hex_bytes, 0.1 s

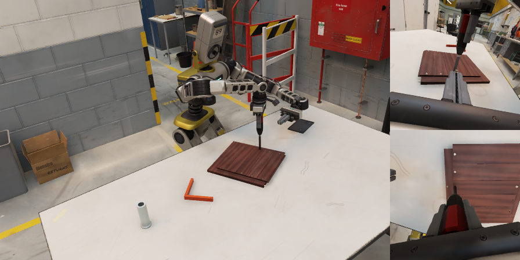R 244 806 1452, 0 100 0, -33 0 -94, 32. L 370 858 1546, -75 14 -65, -66 0 75, 2. Base. Camera 982, -5 49 87, 99 11 0

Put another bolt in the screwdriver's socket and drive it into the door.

8007FE7F5800800800FFF800800800800800800FFF800800800
